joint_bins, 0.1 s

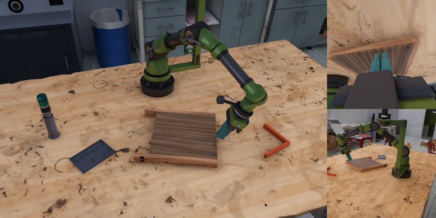R joints -18 51 6 67 -51 99 -68, 468 116 74, -19 -38 -91, 91 -41 -2, 6. Camera 1163 -335 857, -74 23 -64, 30 95 0

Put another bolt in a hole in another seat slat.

122 135 123 120 120 139 125 0
